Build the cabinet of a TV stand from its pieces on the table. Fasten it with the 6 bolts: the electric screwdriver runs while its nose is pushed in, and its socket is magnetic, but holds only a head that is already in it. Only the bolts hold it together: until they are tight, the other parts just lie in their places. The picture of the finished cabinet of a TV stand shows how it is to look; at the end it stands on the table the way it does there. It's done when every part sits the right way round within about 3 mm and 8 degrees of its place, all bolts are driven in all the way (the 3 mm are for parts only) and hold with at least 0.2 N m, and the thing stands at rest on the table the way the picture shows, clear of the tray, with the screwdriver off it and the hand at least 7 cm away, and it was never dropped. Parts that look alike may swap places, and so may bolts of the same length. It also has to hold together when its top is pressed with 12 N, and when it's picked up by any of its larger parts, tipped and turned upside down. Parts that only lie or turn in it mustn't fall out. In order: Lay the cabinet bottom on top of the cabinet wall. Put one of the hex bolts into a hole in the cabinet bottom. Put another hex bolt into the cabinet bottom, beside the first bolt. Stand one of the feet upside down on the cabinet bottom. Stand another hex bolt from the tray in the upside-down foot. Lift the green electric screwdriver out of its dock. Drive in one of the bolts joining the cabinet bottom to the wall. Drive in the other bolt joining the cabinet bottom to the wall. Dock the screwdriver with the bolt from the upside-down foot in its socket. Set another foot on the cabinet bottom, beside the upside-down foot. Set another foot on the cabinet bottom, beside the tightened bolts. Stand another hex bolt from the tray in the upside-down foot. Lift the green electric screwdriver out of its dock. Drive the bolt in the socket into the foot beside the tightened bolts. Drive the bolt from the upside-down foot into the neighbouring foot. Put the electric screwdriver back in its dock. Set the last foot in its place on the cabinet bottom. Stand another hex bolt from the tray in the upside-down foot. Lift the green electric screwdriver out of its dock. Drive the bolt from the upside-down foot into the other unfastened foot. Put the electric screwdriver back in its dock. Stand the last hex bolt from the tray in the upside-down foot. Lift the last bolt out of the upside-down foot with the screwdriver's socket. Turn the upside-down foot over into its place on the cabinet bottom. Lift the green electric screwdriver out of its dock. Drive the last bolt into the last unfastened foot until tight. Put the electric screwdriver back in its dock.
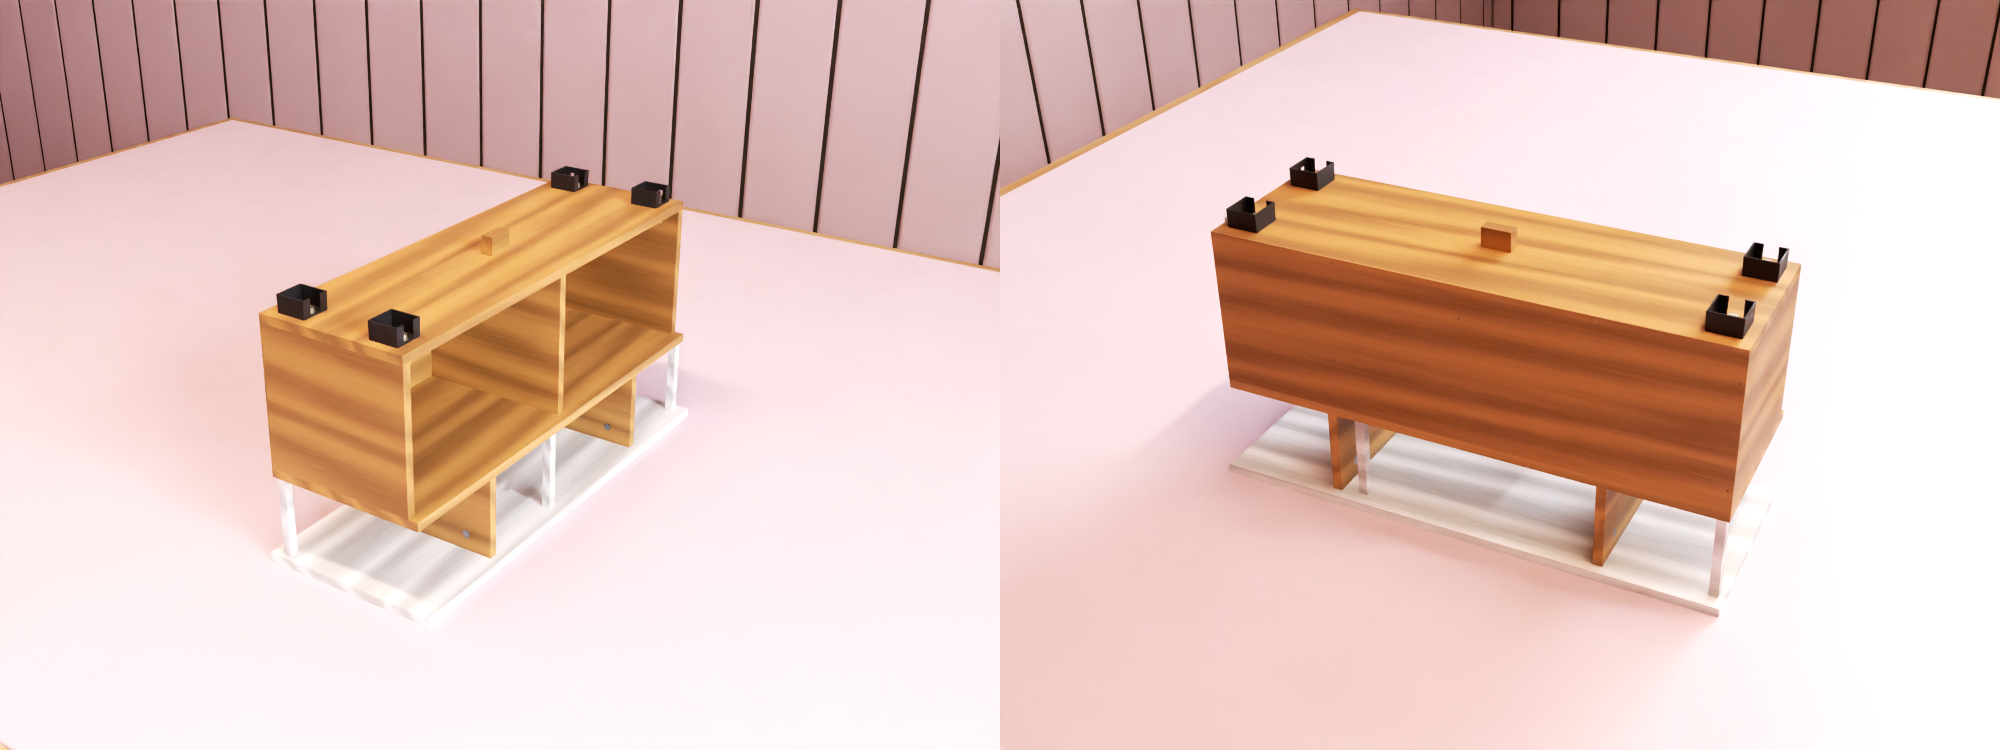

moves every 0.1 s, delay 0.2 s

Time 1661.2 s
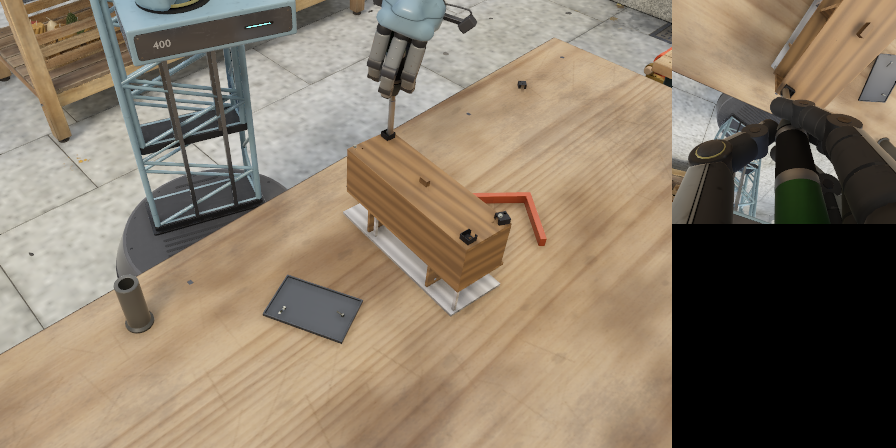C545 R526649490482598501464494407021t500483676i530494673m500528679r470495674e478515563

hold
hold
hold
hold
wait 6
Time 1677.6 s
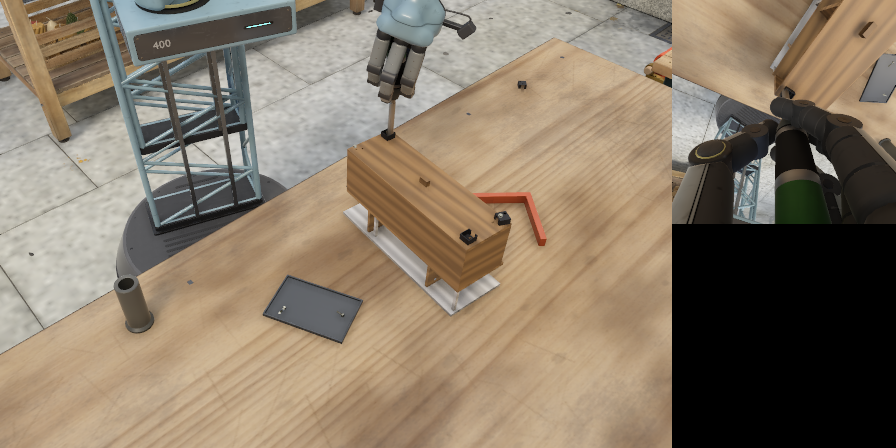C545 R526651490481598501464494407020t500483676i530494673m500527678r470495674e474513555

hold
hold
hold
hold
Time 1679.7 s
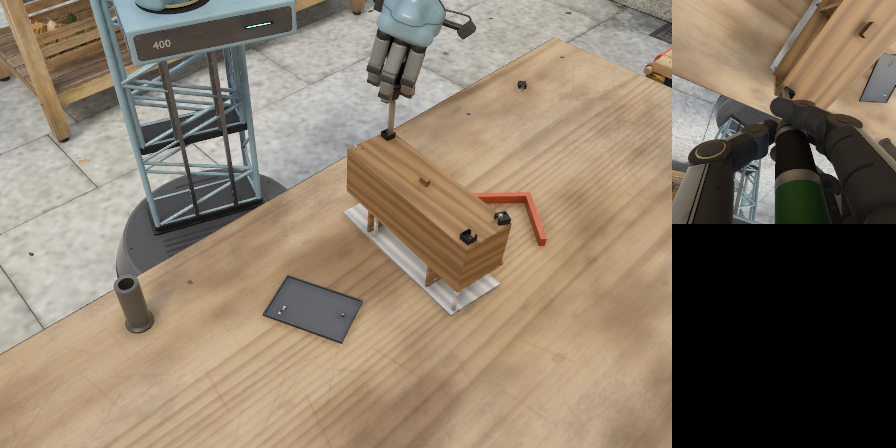C545 R526651490481598501464494407020t500483676i530494673m500527678r470495674e474513555

hold
hold
hold
hold
hold
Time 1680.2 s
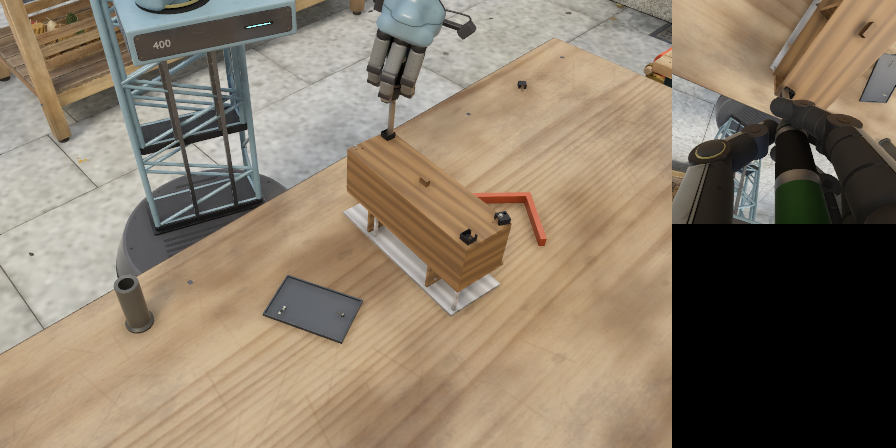C545 R526651490481598501464494407020t500483676i530494673m500527678r470495674e474513555

hold
hold
hold
hold
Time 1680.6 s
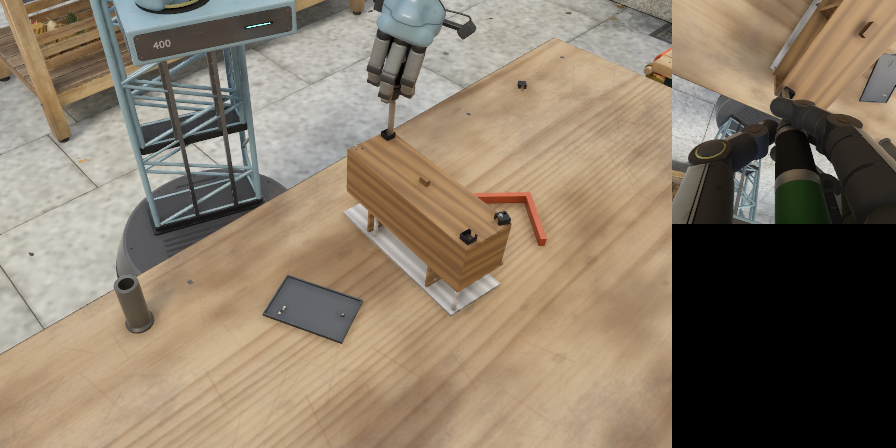C545 R526651490481598501464494407020t500483676i530494673m500527678r470495674e474513555

hold
hold
hold
hold
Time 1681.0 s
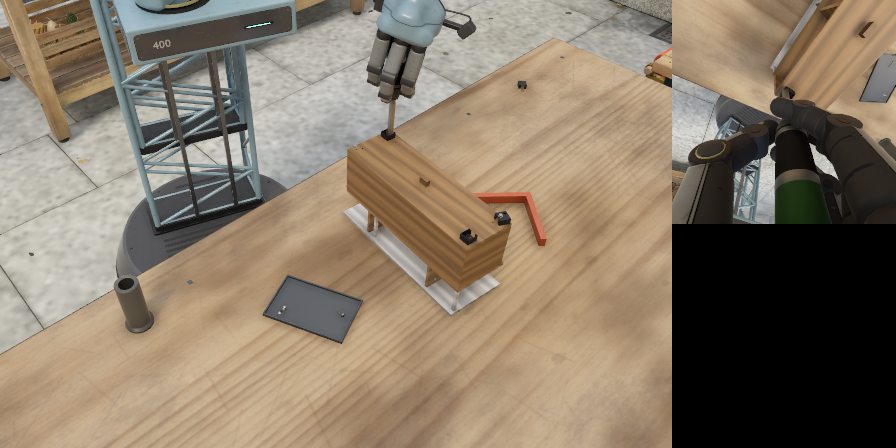C545 R526651490481598501464494407020t500483676i530494673m500527678r470495674e474513555

hold
hold
hold
hold
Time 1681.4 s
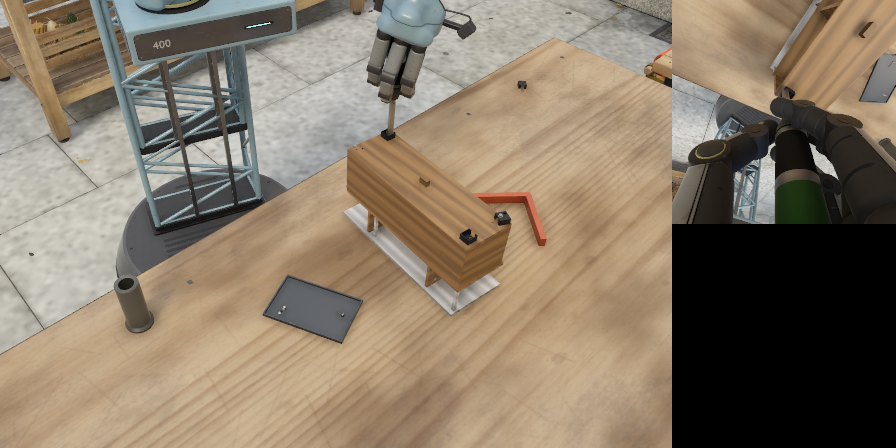C545 R526651490481598501464494407020t500483676i530494673m500527678r470495674e474513555

R500500500
R500498500
R496498497503500496500
R491500494506500492500
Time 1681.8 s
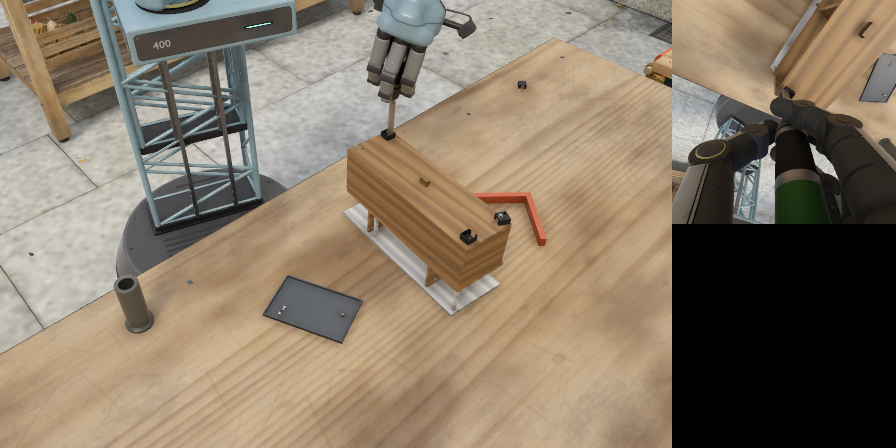C545 R526650490481598501464494407020t500483676i530494673m500527678r470495674e474513555

R486501490509500487500
R484502488511500485500
R483503487512500484500
R483504488512500483500
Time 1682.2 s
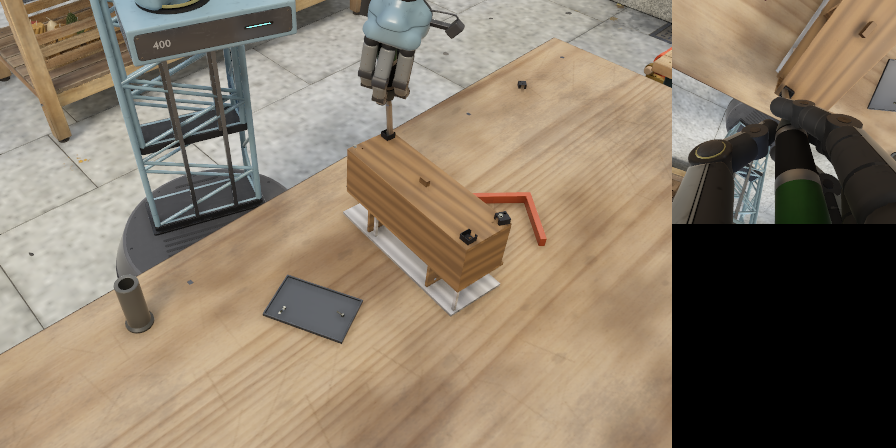C545 R522651487496599511464509407020t500483676i530494673m500526678r470495674e466510548

R483505489511500484500
R485506491510501486500
R490504494507501491500
R495500497
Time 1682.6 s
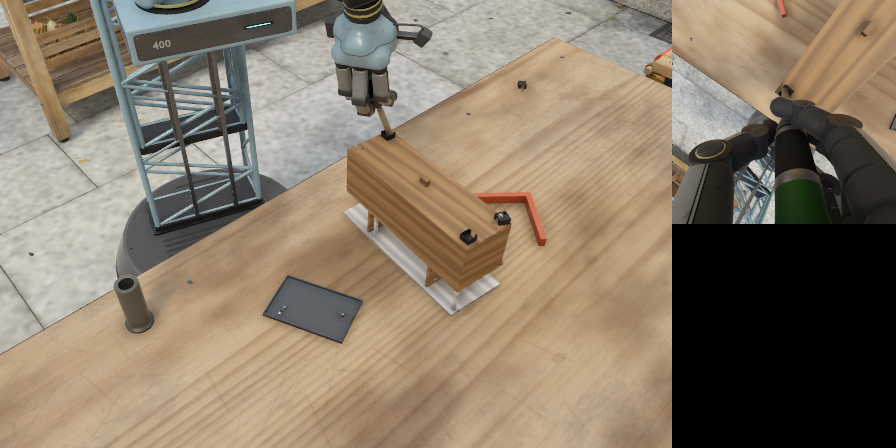C545 R516652483518595526468531410020t500483676i530494673m500526678r470495674e458510539

R499497499
R499495499
R497494498
R497494498
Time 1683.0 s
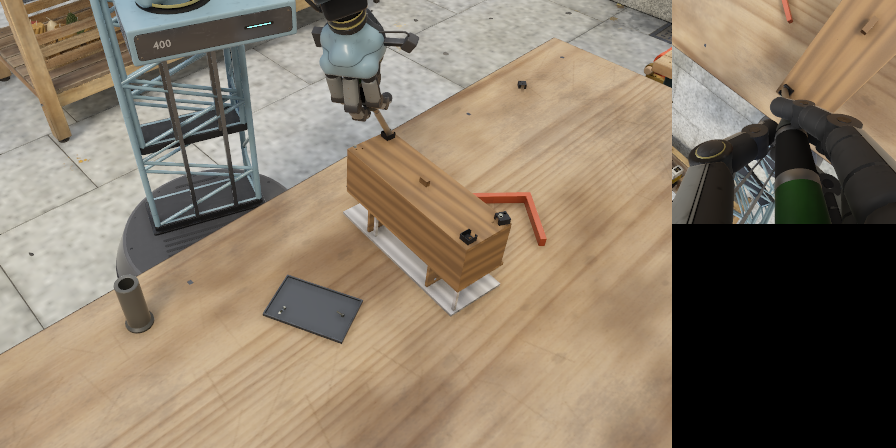C545 R515652482521593529469534411020t500483676i530494673m500526678r470495674e457510537

R498495498
R498495498
R498496498
R499497499
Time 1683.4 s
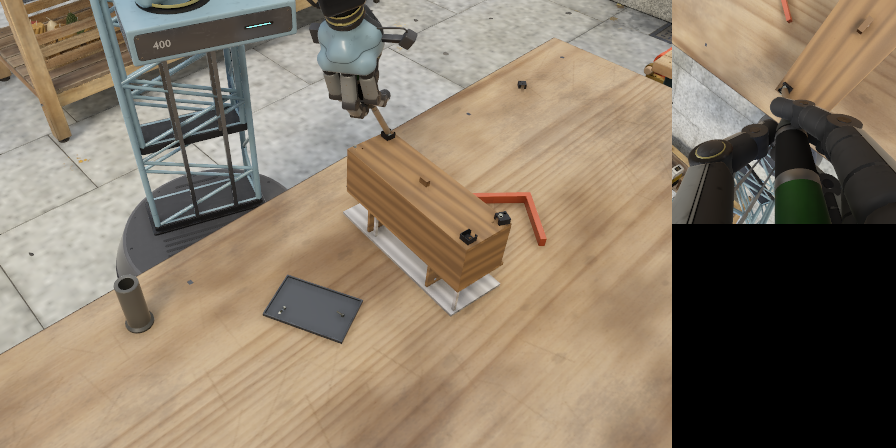C545 R514650482521593529469534411020t500483676i530494673m500526678r470495674e456509537

hold
hold
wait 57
R499496500
R499491499
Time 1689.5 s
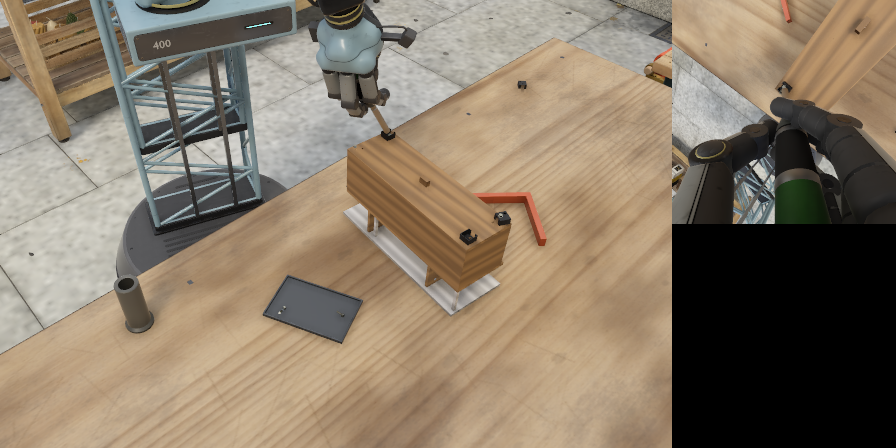C545 R514650481521593529469534411020t500483676i530494673m500526678r470495674e456509537

R503488494
R512490485499499501500
R523493476497499503500
R532495471495499506500
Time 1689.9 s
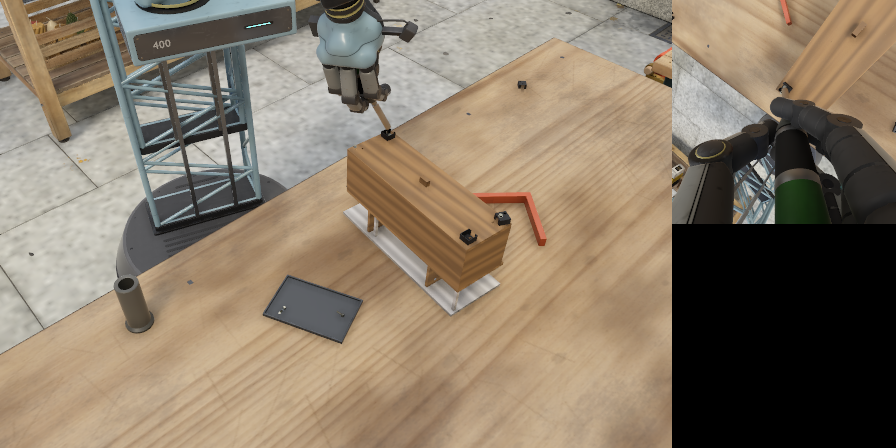C545 R516646479520594528469534411020t500483676i530494673m500526678r470495674e456509537

R537495469494499508500e536517493
R539495467493499509500
R539495467492499510500
R538495468492499510500
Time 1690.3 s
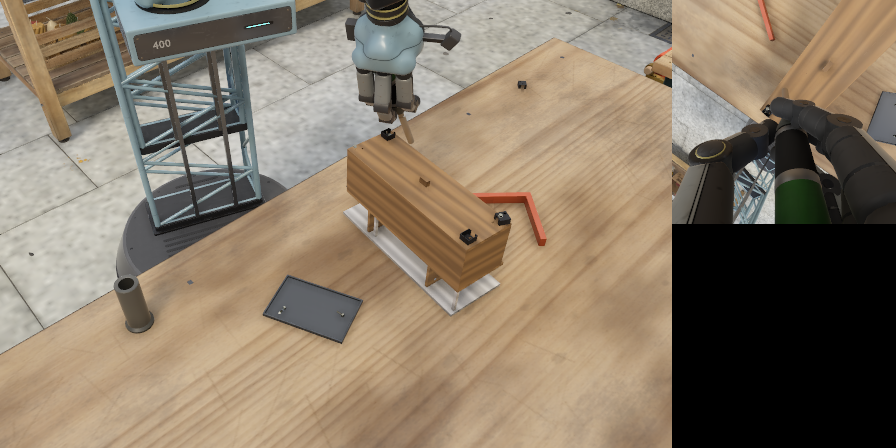C545 R527644467512597523468526409020t500483676i530494673m500526678r470495674e465514534

R538495469492499509500
R539497468492498509500
R538497468491498509500
R538496468491499509500
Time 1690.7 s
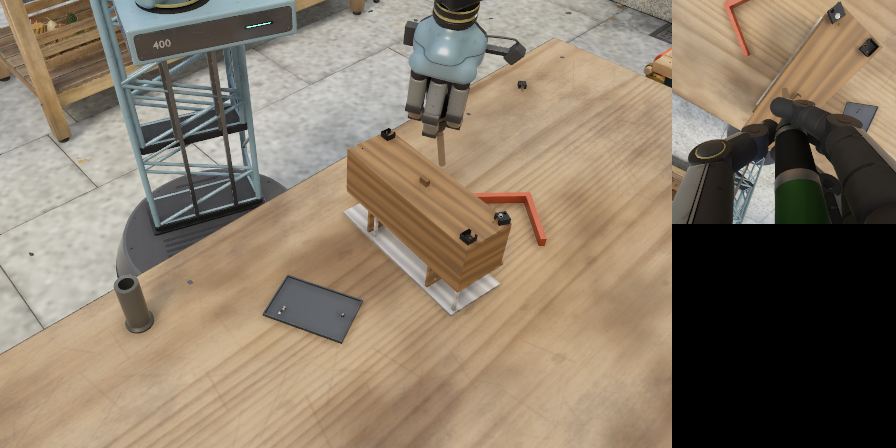C545 R545643452496599512467510406020t500483676i530494673m500526678r470495674e485527530

R538495470492499508500
R536496469494499507500
R530499472496499505500
R522502480
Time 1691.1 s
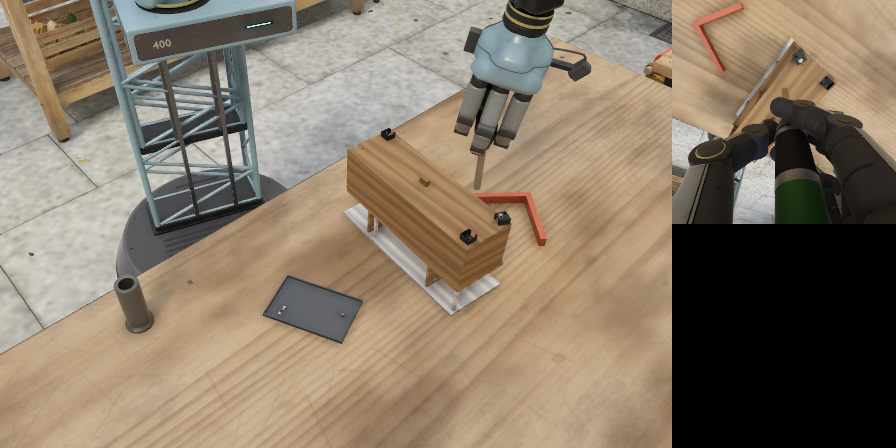C545 R560641439483599502468497405020t500483676i530494673m500526678r470495674e500543524

R512503489498500500500
R505504496
R501503499
R500502500
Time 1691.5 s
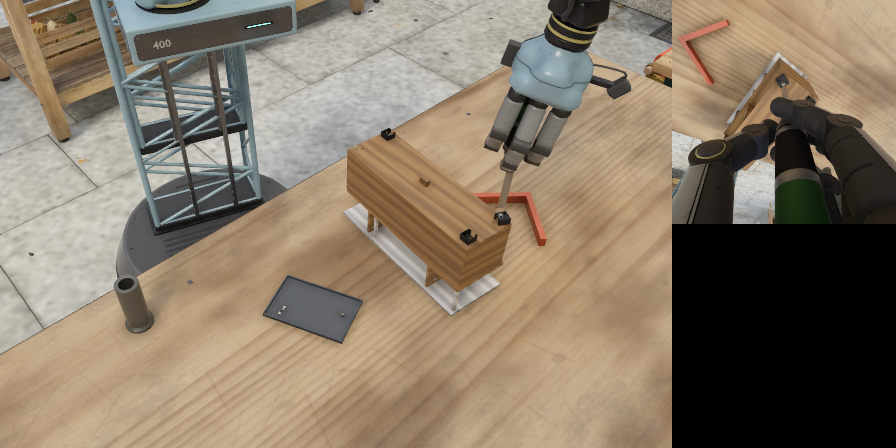C545 R566643433481598500468494405020t500483676i530494673m500526678r470495674e504552519

hold
hold
hold
hold
hold
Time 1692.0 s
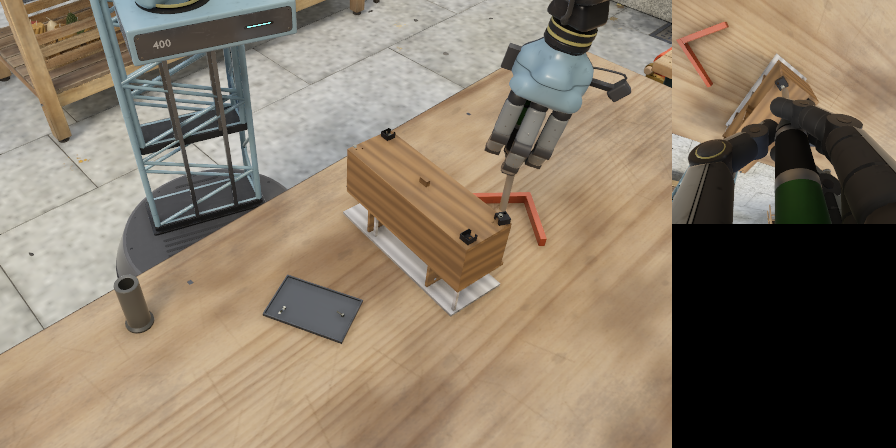C545 R566643433482598499469493405020t500483676i530494673m500526678r470495674e505552519

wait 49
R499500501
R499502502
R500503502
R500504502
R500504501
R500503501
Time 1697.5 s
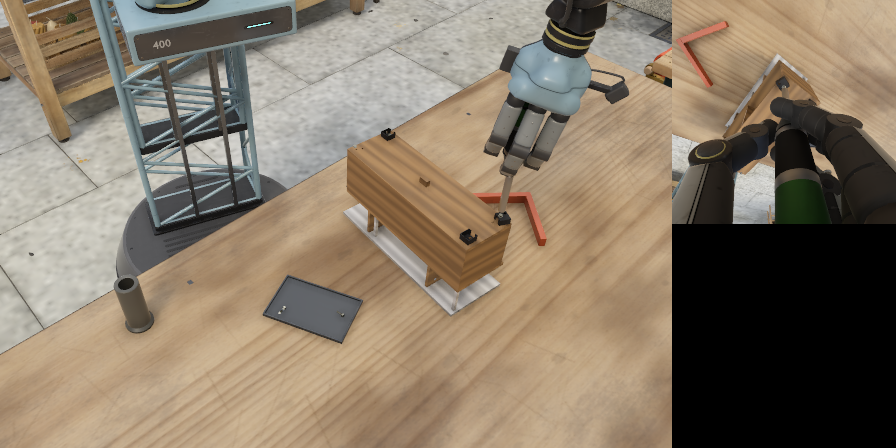C545 R566645434481598499469493405020t500483676i530494673m500526678r470495674e505551519

R500501500
R500501500
hold
hold
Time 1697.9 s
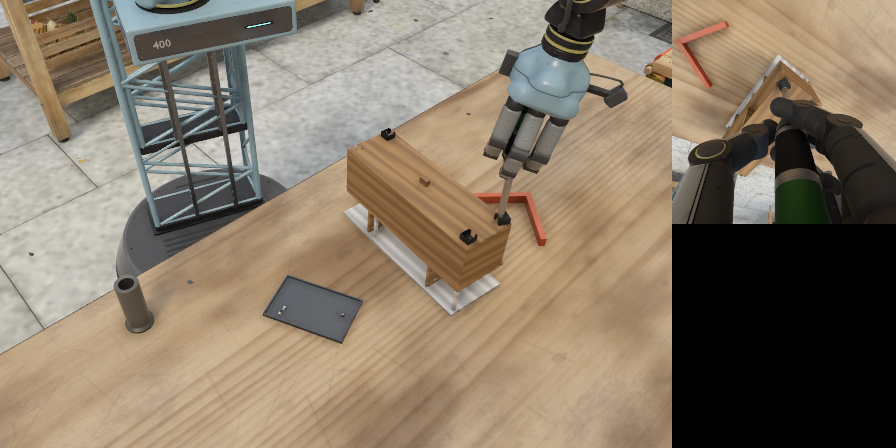C545 R566646434481598499469493405020t500483676i530494673m500526678r470495674e505552519

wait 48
R499499500
R499500500
R499501500
R500501500500498500500
R499501500500491500500
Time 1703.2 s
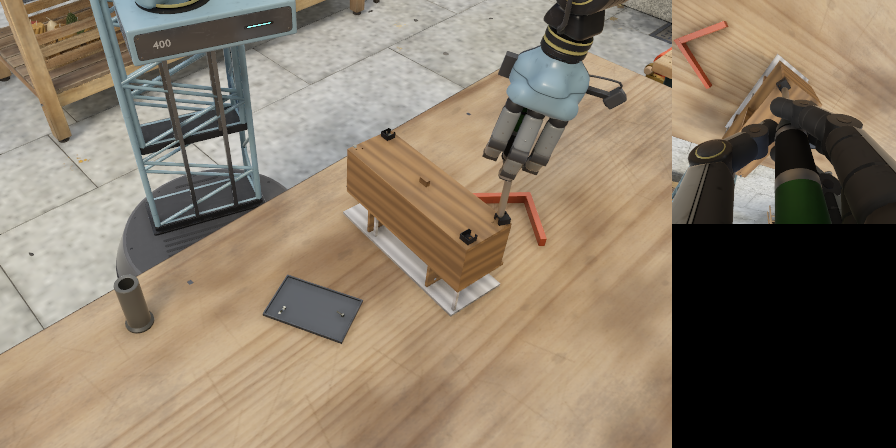C545 R566647434482598499469493405020t500483676i530494673m500526678r470495674e505552519

R499501500500484500500
R498500500500480500500
R499499500500480500500
R498499500500481500500
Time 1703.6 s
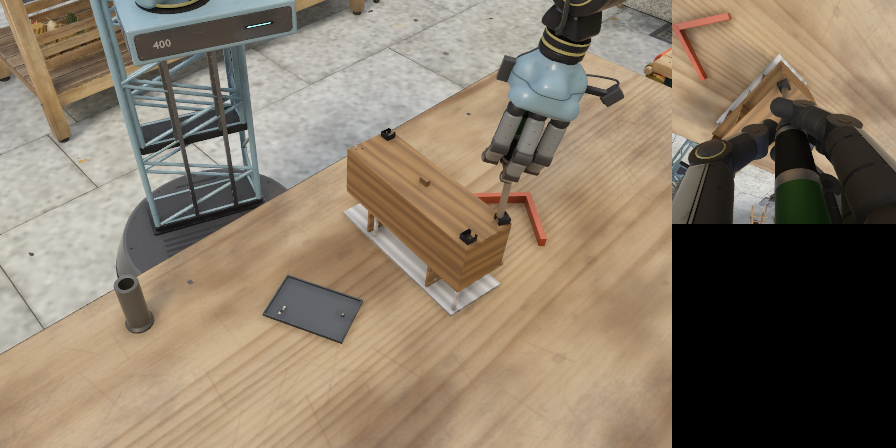C545 R566648434482598496487494401020t500483676i530494673m500526678r470495674e504550520

R499500500500481500500
R498500500500480500500
R499500499500483500500
R499500500500490500500
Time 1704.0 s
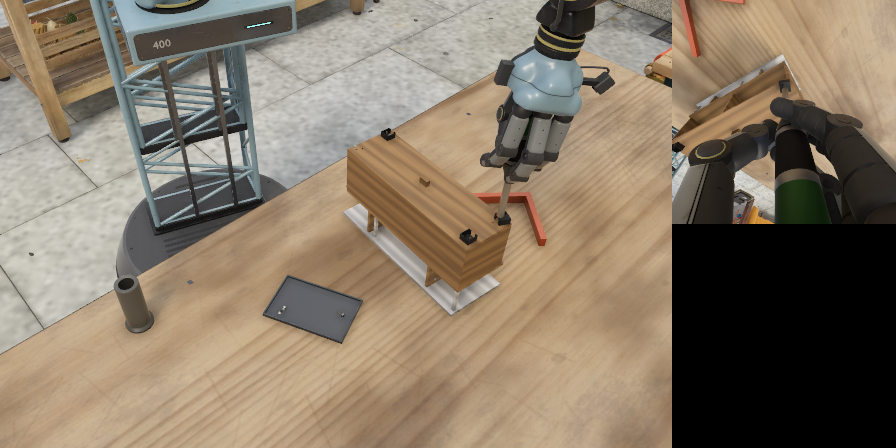C545 R565648433483598491515494401020t500483676i530494673m500526678r470495674e501547521

hold
R500501500
hold
hold
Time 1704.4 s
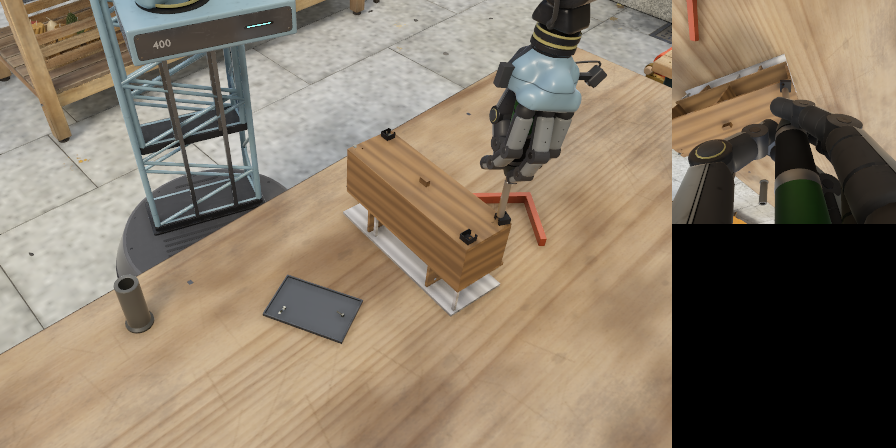C545 R565648433484598490524493403020t500483676i530494673m500526678r470495674e500545521

hold
hold
hold
Re493498492
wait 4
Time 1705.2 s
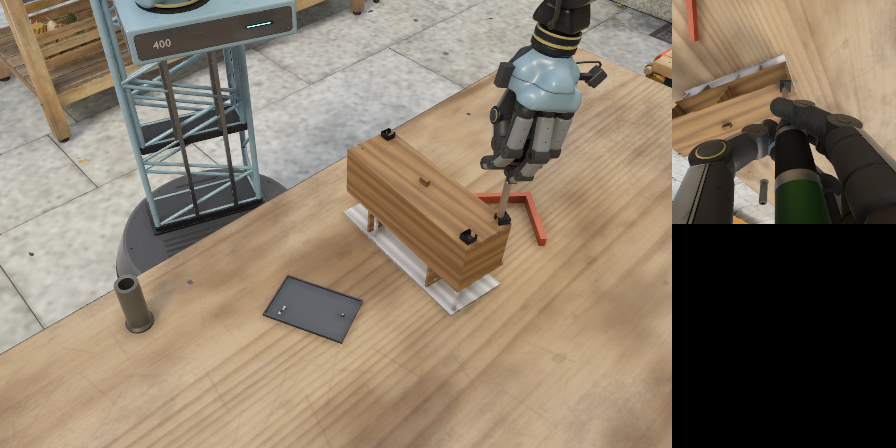C545 R565648433484598490524494403020t500483676i530494673m500526678r470495674e499545519

hold
hold
hold
hold
hold
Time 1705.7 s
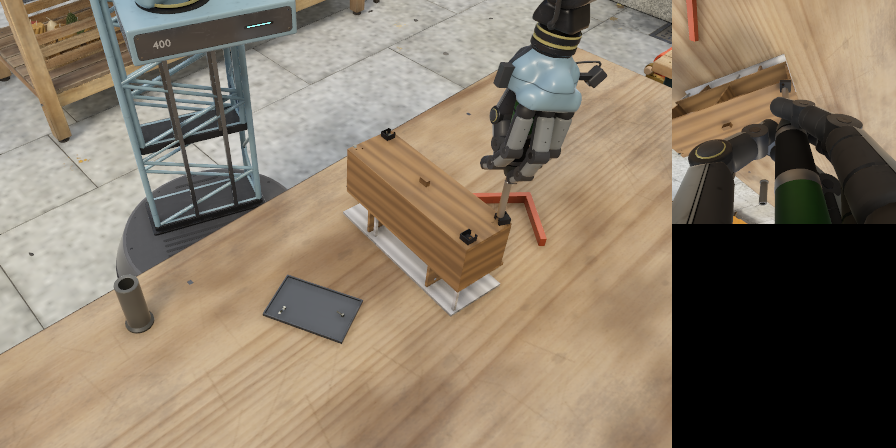C545 R565648433484598489524493403020t500483676i530494673m500526678r470495674e499545519

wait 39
R500500500
R500499500
R500498500
R500496500
R500495500
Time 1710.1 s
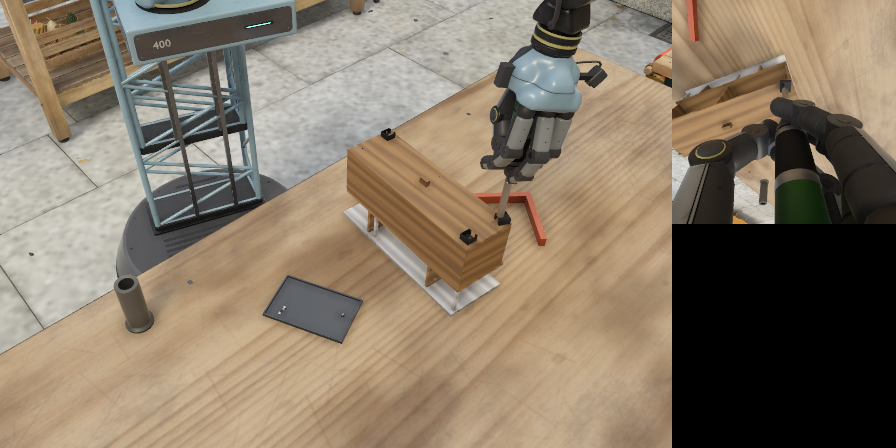C545 R565648433484598490524494403020t500483676i530494673m500526678r470495674e499545519

R499493500
R499494500
R499494500
R499494500
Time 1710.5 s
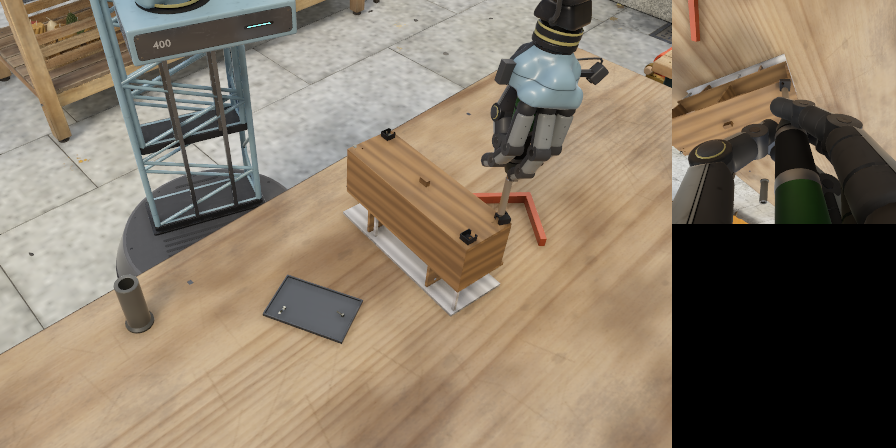C545 R565646433484598490524494403020t500483676i530494673m500526678r470495674e499544519

R499494500
R499495500
R500496500
R500496500
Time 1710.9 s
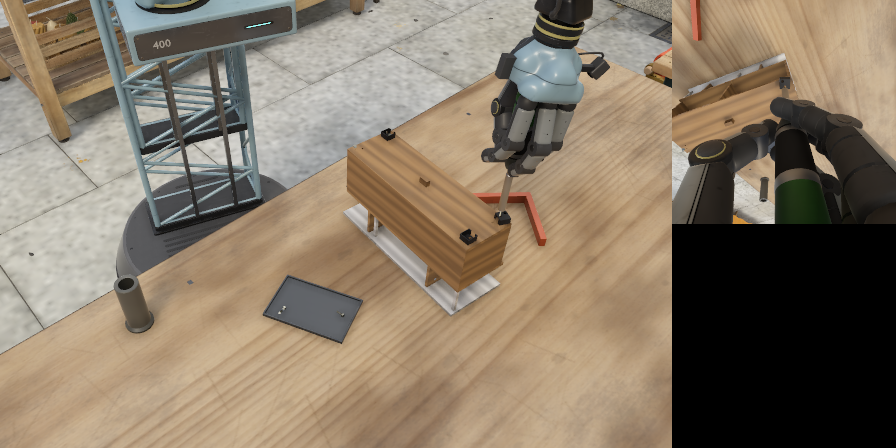C545 R565644433484598490524494403020t500483676i530494673m500526678r470495674e498544520

R500496500
hold
hold
hold
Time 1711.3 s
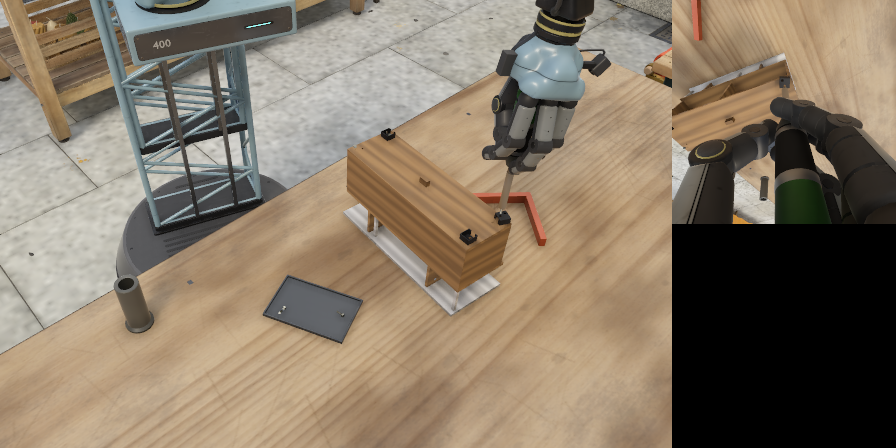C545 R565643433484598490524494403020t500483676i530494673m500526678r470495674e498543520

hold
hold
hold
hold
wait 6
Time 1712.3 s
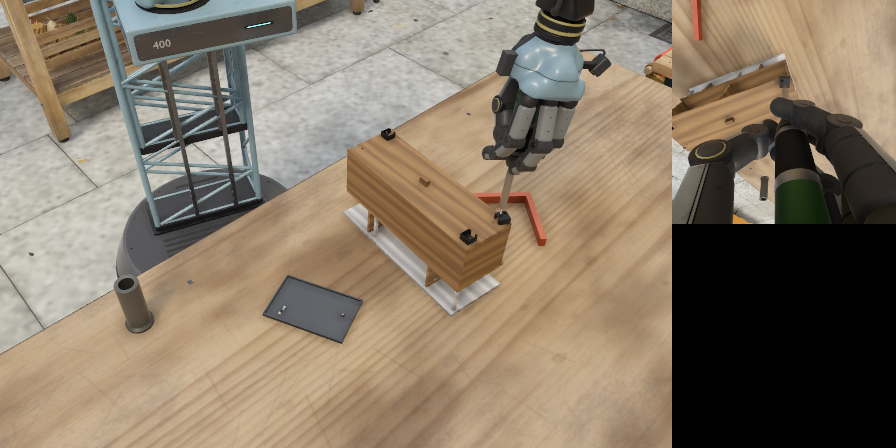C545 R565643433484598490524494403020t500483676i530494673m500526678r470495674e498544520

hold
hold
hold
hold
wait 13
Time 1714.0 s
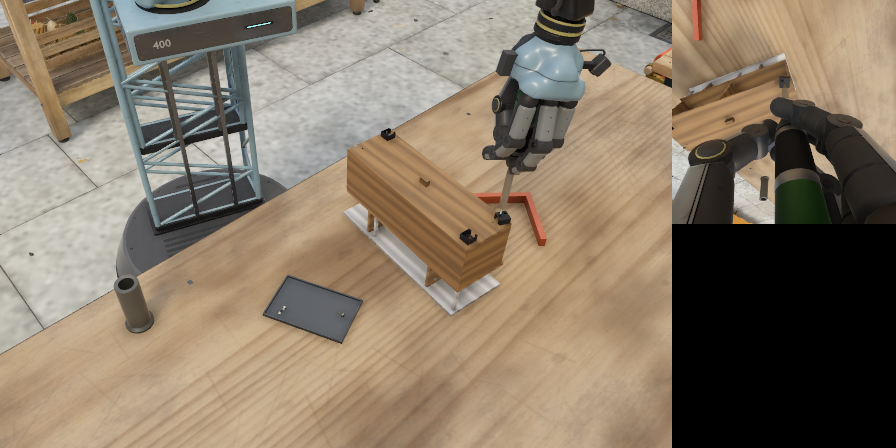C545 R565643433484598490524494403020t500483676i530494673m500526678r470495674e498544520

hold
hold
hold
hold
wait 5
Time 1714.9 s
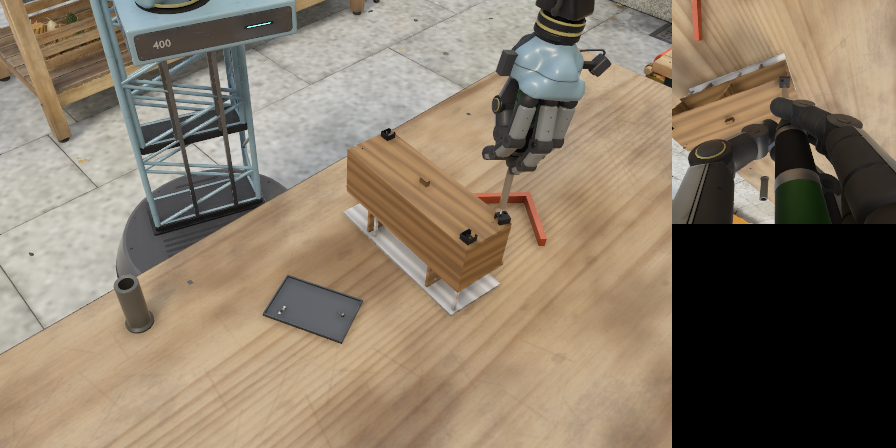C545 R565643433484598490524494403020t500483676i530494673m500526678r470495674e498544520

hold
hold
hold
hold
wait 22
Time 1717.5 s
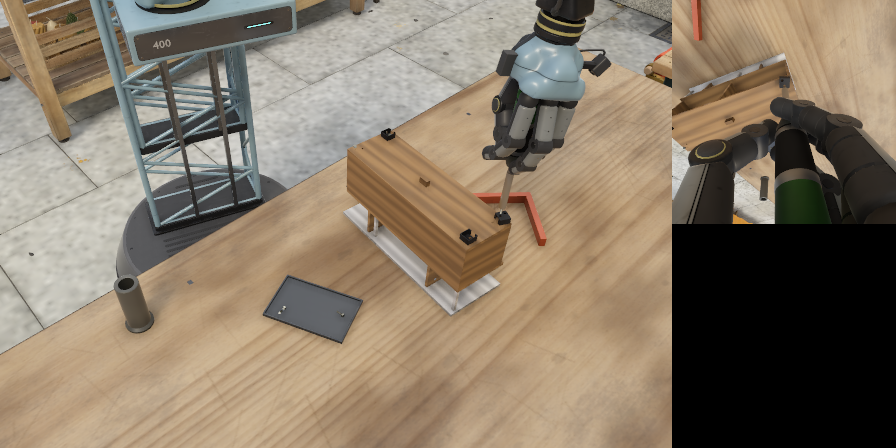C545 R565643433484598490524494403020t500483676i530494673m500526678r470495674e498544520

hold
hold
hold
hold
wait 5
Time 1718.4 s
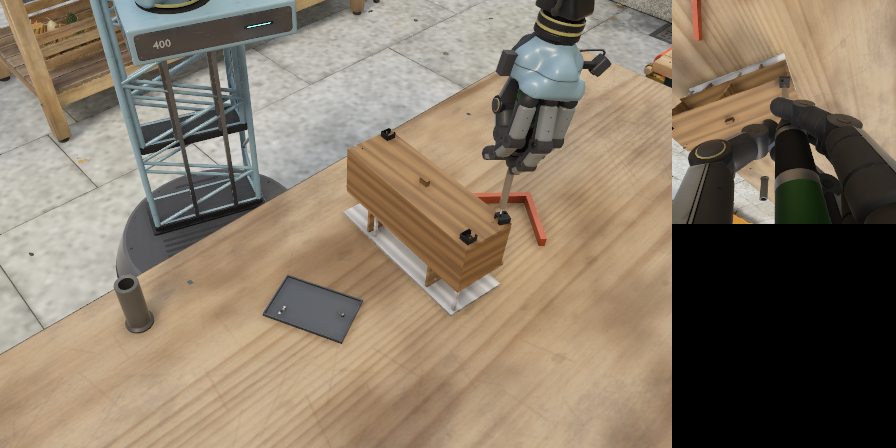C545 R565643433484598490524494403020t500483676i530494673m500526678r470495674e498544520

hold
hold
hold
hold
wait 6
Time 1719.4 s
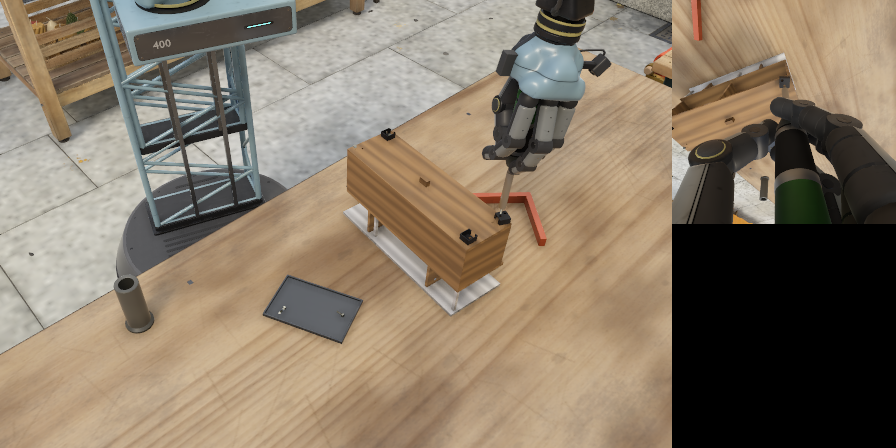C545 R565643433484598490524494403020t500483676i530494673m500526678r470495674e498544520

hold
hold
hold
hold
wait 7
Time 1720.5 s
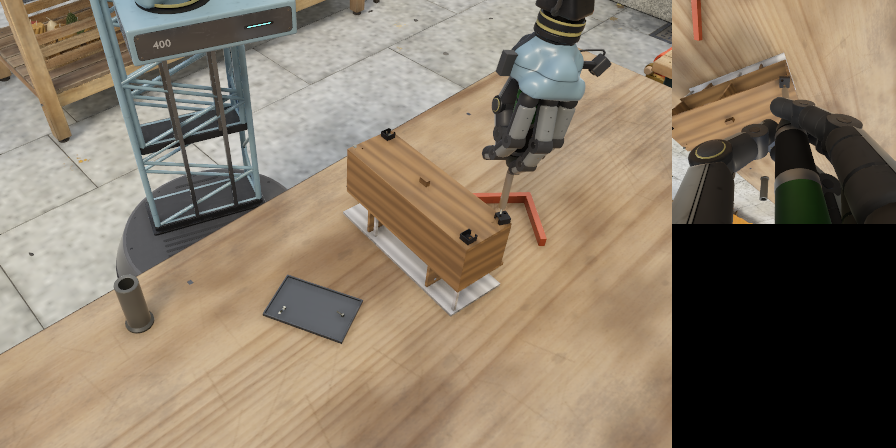C545 R565643433484598490524494403020t500483676i530494673m500526678r470495674e498544520

hold
hold
hold
hold
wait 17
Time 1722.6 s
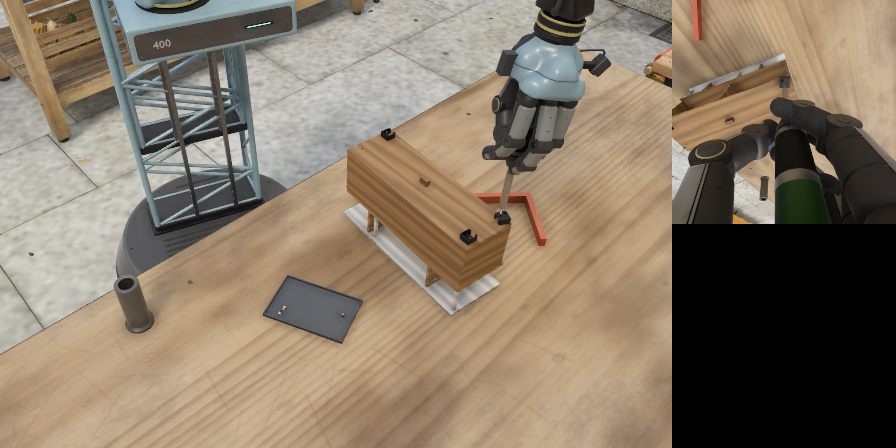C545 R565643433484598490524494403020t500483676i530494673m500526678r470495674e498544520

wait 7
R499496499
R497493498500502499500
R492493494500510499500
R487496490500518500500
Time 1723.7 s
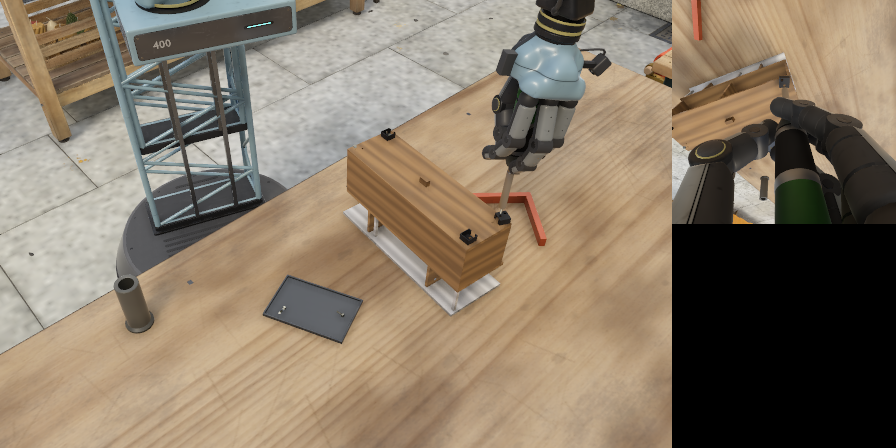C545 R565642433484598490523494403020t500483676i530494673m500526678r470495674e497543519

R485499488500525501500
R486500488500528500500
R486499488500528500500
R486498488501525500500
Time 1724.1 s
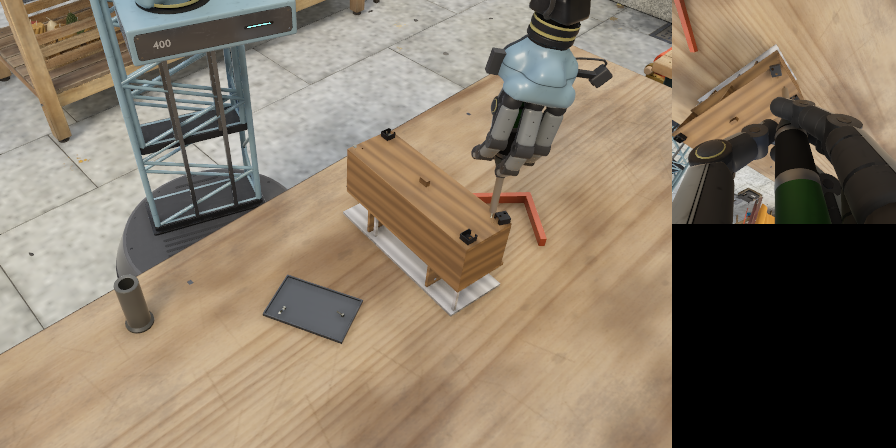C545 R560642429482598495491494401020t500483676i530494673m500526678r470495674e498546517

R487500489501518500500
R489501491500511500500
R493504496500505500500
R497506499500502500500
